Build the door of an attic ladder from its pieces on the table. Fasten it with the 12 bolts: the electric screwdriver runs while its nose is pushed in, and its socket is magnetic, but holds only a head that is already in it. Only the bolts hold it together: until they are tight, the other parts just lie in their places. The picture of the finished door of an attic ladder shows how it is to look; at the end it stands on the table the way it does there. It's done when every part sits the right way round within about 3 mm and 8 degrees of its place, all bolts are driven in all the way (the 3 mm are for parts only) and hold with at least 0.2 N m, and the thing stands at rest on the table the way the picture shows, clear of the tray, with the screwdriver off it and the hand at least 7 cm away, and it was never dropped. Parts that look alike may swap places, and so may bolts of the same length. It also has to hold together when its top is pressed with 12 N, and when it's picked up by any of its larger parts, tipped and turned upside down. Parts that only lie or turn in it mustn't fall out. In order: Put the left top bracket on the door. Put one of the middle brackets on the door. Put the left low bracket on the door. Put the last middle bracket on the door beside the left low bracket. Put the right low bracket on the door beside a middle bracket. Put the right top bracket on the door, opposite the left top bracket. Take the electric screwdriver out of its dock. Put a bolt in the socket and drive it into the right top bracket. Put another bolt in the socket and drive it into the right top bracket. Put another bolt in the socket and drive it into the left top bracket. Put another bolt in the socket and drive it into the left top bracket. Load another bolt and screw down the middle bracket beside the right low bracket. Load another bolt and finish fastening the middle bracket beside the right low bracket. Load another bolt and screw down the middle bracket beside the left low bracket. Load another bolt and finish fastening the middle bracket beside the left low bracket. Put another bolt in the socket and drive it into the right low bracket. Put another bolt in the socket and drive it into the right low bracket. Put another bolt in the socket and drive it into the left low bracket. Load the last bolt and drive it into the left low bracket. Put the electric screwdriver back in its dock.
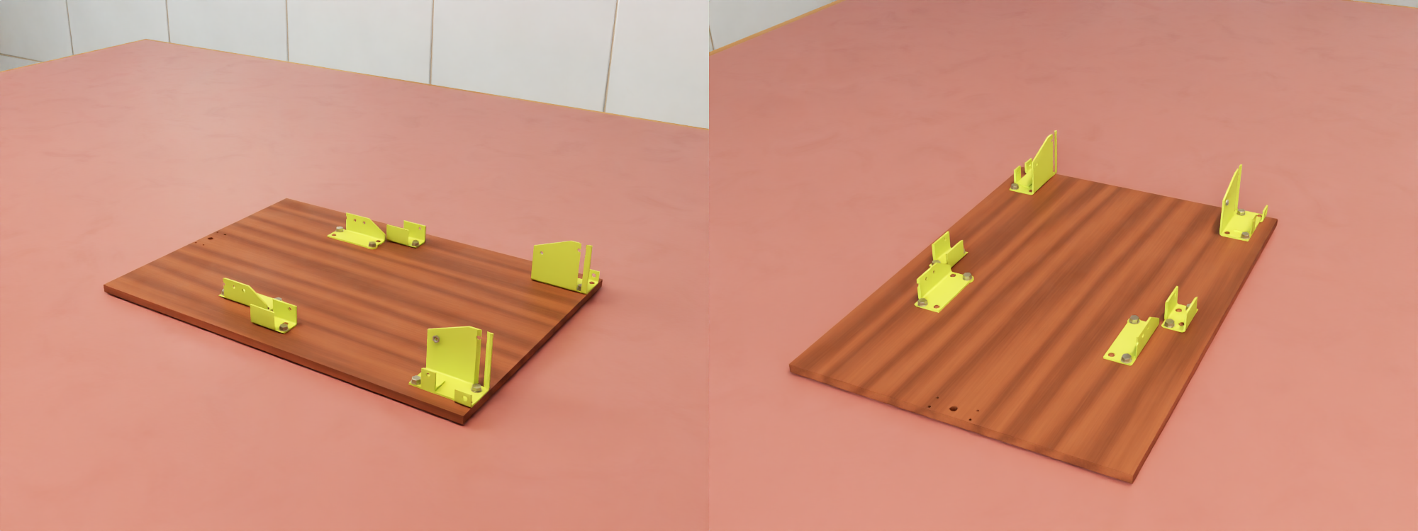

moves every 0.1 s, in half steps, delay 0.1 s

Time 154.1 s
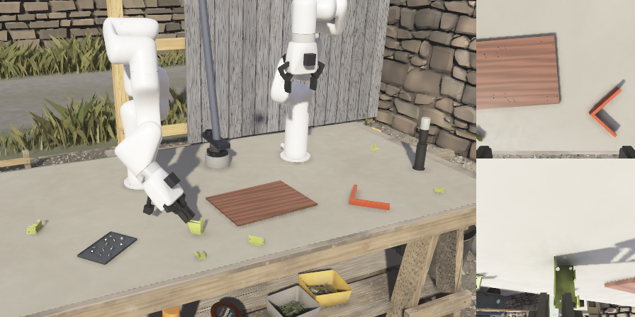C521 R468676593566571476534500594010e426550668 L557597666500600500591500541089e584551767

hold
R503504499
hold
R500500500500500500490
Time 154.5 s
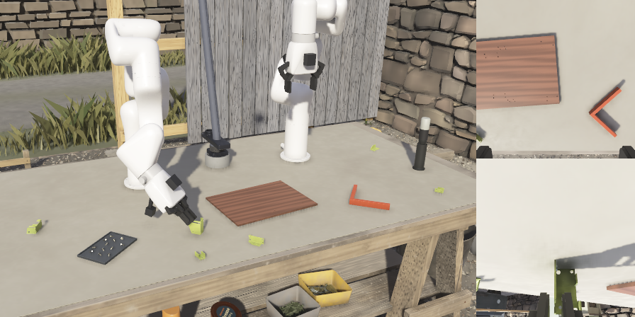C521 R469677592566571476534500594010e427551667 L557597666500600500591500541089e584551767

hold
R500500500
hold
hold
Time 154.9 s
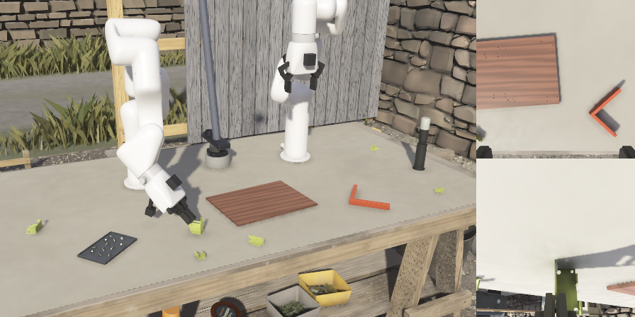C521 R469676592566571476534500594001e427551667 L557597666500600500591500541089e584551767

hold
hold
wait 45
R500498500 L504502500500496500500
R500494500 L513506501500490500500
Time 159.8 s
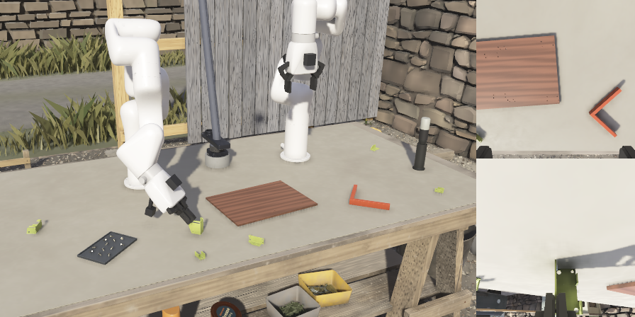C521 R469676592566571476534500594000e427551667 L557597666500600500591500542089e584551767

R501492498 L518508501500486500500e510502503
R501494498 L512506500500490500500e530506496
L503502499e547512485
R500498500 Le557516479
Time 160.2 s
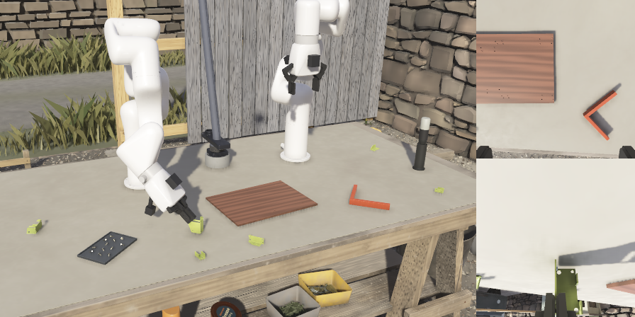C521 R469675592566571476534500594000e427550668 L560598666500600500588500548089e590552766

Le562520475
Le563524469
Le565528465
R502496501 L504502500500496500460e561530465
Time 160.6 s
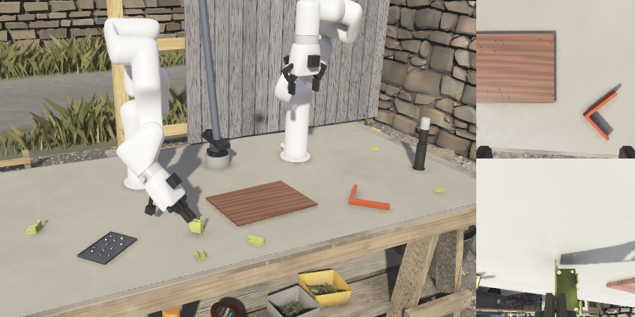C521 R469675592566571476534500594000e426550668 L560598666500600500588500548089e603557760

R504482500500498500500 L527516501500478500460e543524489
R509464500501496498500 L553530499500458500460
R527454501503492499500 L572540501500442500500
R545454505504486500500 L580544503500432500460
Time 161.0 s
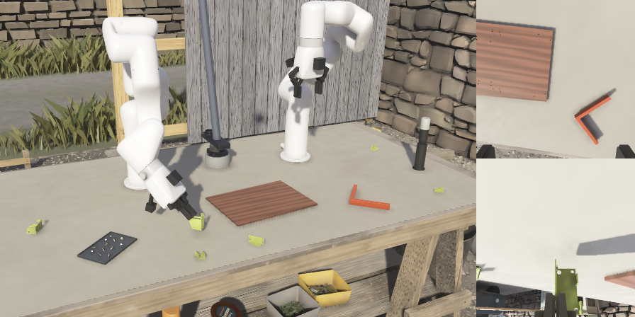C521 R471670592567571477533500595000e423549672 L567602666500600500576500565077e608560762

R575456505505478498500 L589548504500428500460e499508543
R591464505506474497500 L589548501500428500462
R605472508508470498500 L588548503500428500500
R605476512507468499500 L587548504498426499500
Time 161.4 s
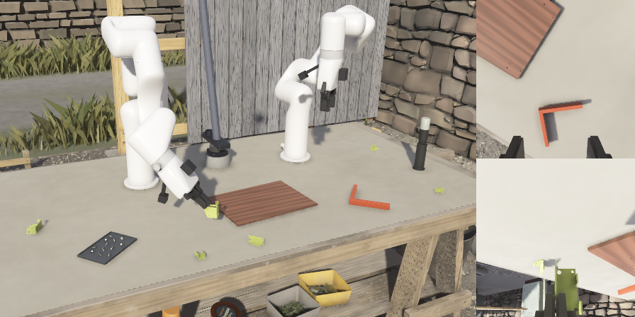C521 R487662593570571491517495598000e426549671 L585612666500600501534499594040e607561770

R605478521509466500500 L589548504498426499500e484498525
R601482533511466504500 L588548503498428499500
R593488542511468509500 L586548502500430500500
R590490552510466510500 L585546499500430500500
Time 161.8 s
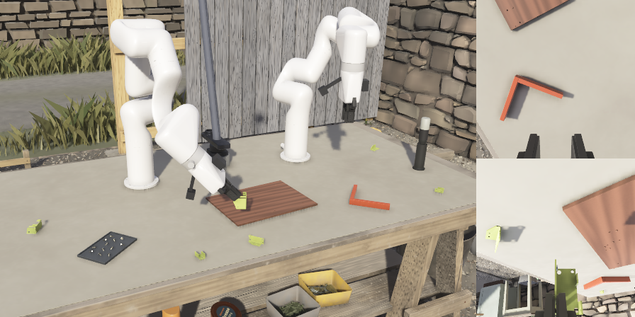C521 R508658598568572513493488599000e434552667 L603622667500600500482500598025e602559773

R587494557512466511500 L585546499500428500500e476484489
R585494561513468514500 L587546500498428499500
R580498570511466517500 L589548501498428499500
R573500579508466523500 L589546501498430499500
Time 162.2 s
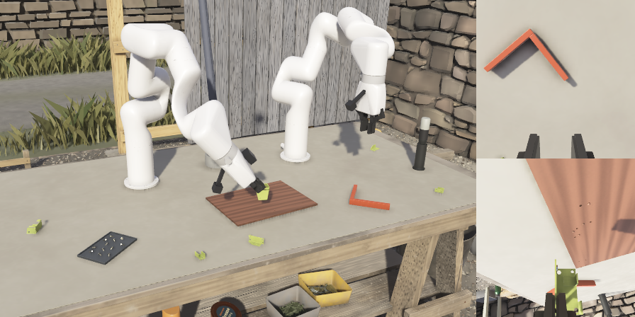C521 R526657611555576534472478593000e443555664 L621632667500600501435499576025e597555769

R562502582507466529500e551522503 L589546501498430499500e474482452
R556504585505466532500 L585546499498430499500
R552506588504466534500 L585548499499428497500e484488434
R548508591500466537500 L591544497499428497500
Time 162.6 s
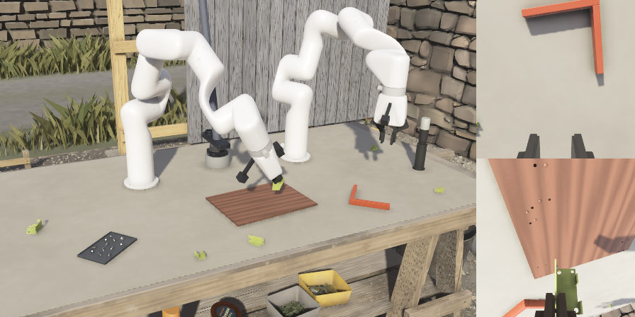C521 R539658628529583548456467583000e454560664 L639642667499600501406499534025e592552757

R543506597495466543500 L591544500498428499500
R535504597487468548500 L591544497498428499500
R526502597479470550500 L588548498498428499500
R519502595471470553500 L586548497499428497500
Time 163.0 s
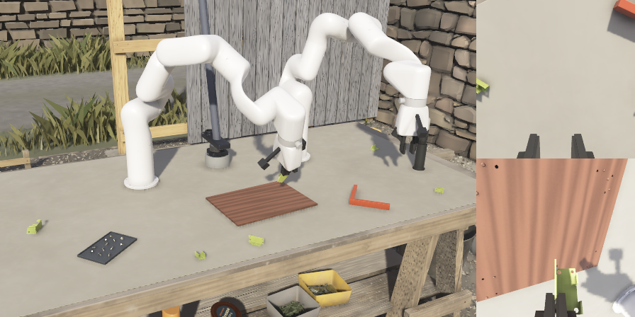C521 R547659648491588546450456574000e467569669 L658651667499600500402499482025e604557751

R514506590460474551500 L587550500501428498500
R512508586452478549500 L585550499501430498500
R509508576445482543500 L579550498499436497500
R504508566439488535500 L571548496499442497500
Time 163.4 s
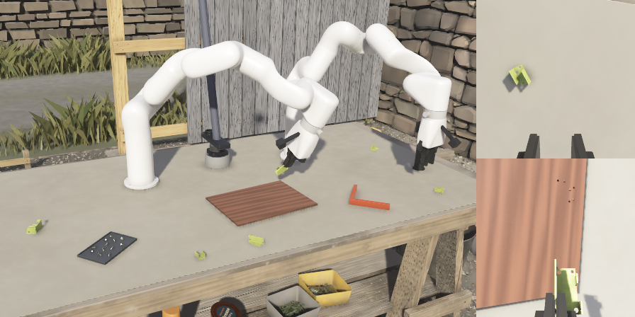C521 R550660666454587515452461578000e481583681 L676661668499600501424500435025e616566747

R504508564435492526500 L554552498500454500500e535536474
R504512555437494520500 L537548495500468500500
R504518546448496512500 L519538495498484499500
R501526528464498507500 L506526497499494497500
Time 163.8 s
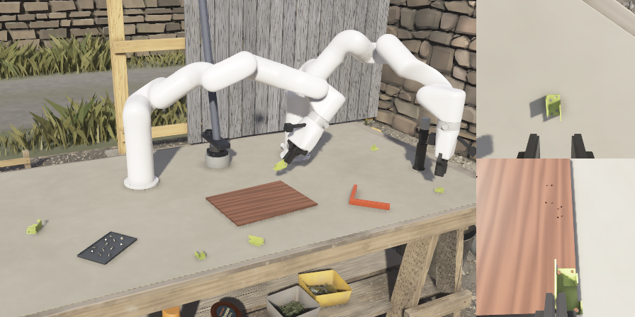C521 R551662679440576476452489587000e488599695 L687671668499600500447500415025e622573743

R499524513480498503500
R497520505 L496506498
R500510500
R501504498500500500500
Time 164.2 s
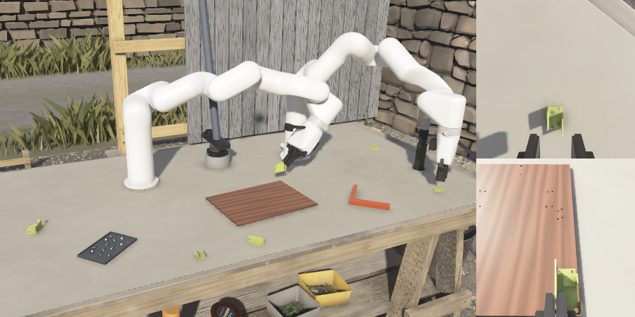C521 R551667682438571466451500587000e489604698 L687673667500600500448500415025e623573743

hold
hold
hold
hold
hold
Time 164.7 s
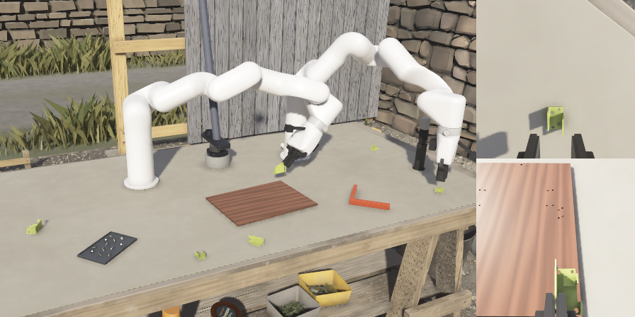C521 R551667681438571466451500587000e489604698 L687673667500600500448500415025e623573743

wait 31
R500504500
R502514501
R502526501499502502500
R502536501
R500534500
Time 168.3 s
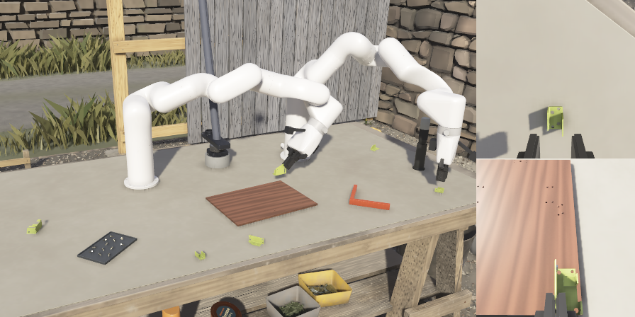C521 R551670682438570466452500588000e490609697 L687673667500600500448500415025e623573743

R500526500
R501518498
R501516498
R500512500
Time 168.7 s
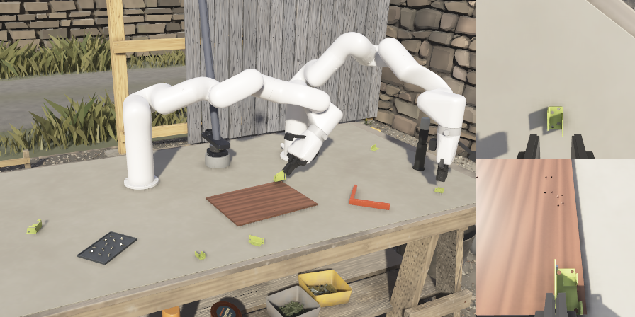C521 R551676682438570466452500588000e490610697 L687673667500600500448500415025e623573743

R502508501
R502506501
R498506499
R498502499
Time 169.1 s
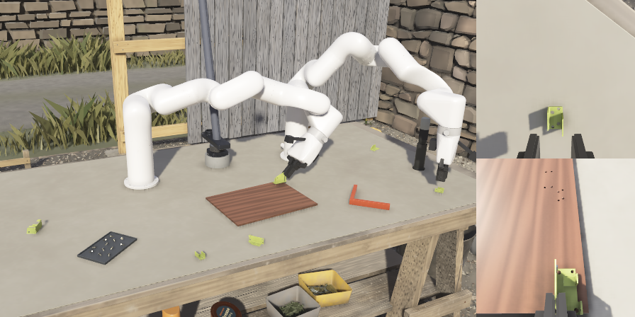C521 R552678682437570466452499588000e490611697 L687673667500600500448500415025e623573743

R499502502
R499504502
hold
R500502500
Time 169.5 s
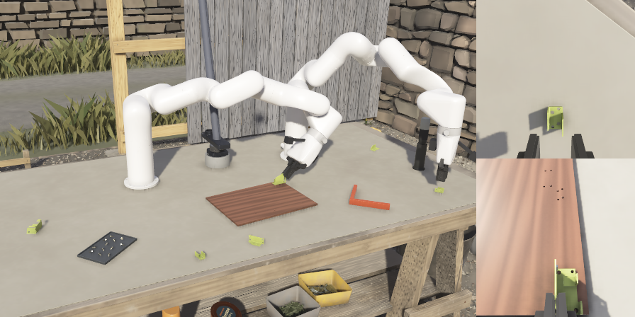C521 R551678682438570466452500588000e490610698 L687673667500600500448500415025e623573743

R498504499
hold
hold
hold
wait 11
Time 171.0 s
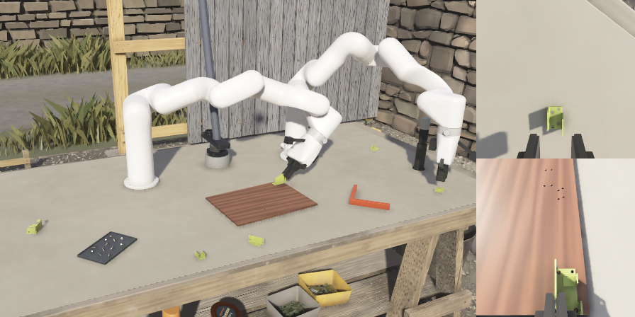C521 R551678682438570466452500588000e490610698 L687673667500600500448500415025e623573743

hold
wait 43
R500502500
hold
hold
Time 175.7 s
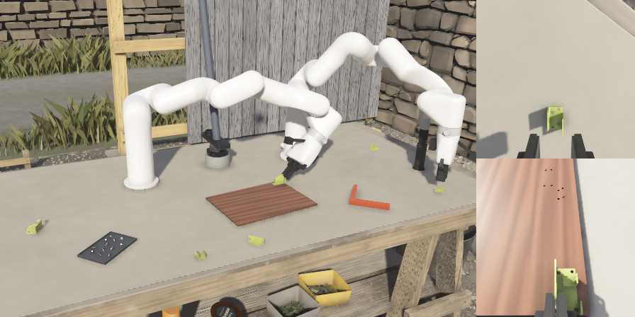C521 R551678682437570466452500588000e490611698 L687673667500600500448500415025e623573743

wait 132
R500502500500500500514 L500502500
R500502500500500500504 L500508500
L500516500
L497526501499498502500
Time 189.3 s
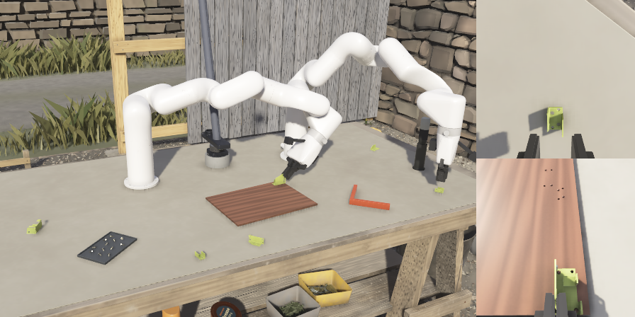C521 R551679682437570466452499588011e490611698 L687674667500600500448500415025e623574743

L497532501
R500494500 L499534502
R500488500 L501530498
R500476500 L498524499
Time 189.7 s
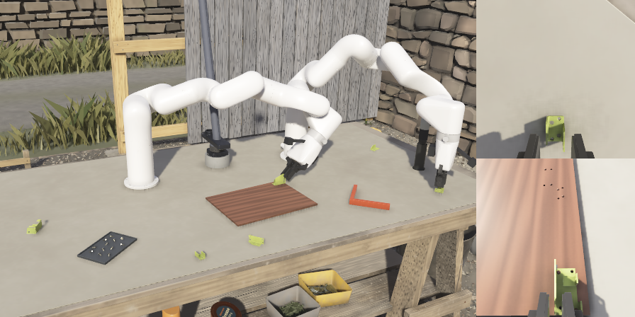C521 R551678682437570466452500588010e490610698 L687681667499600500448499414025e626577742

R498466499 L500518500
R500456500 L502512501
R500454500 L500508500500500500483
R500462500 L502500501
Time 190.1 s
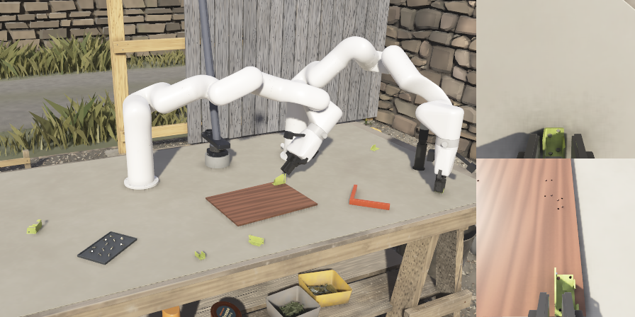C521 R551671682438570466452500588010e489607698 L687685667499600500448499414025e626578742

R500474500
R500488500
hold
R498500499 L500500500
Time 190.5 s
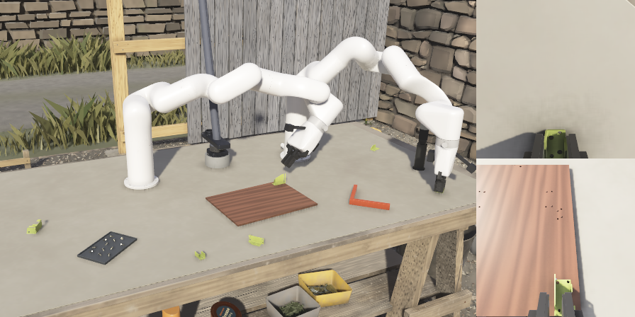C521 R551666682438570466452500587010e489607697 L687684667500600499448499414016e626578742

hold
hold
hold
hold
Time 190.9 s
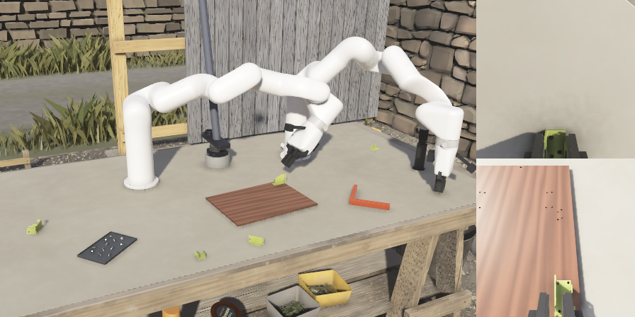C521 R551666682437570466452500588010e489606698 L687684667500600499448499414016e626578742

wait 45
R500500491499502497500 L500496500
R499500477498504492500 L500490500
R498500453495508484500 L498476499
R496500434495510477500 L495464502500502500500
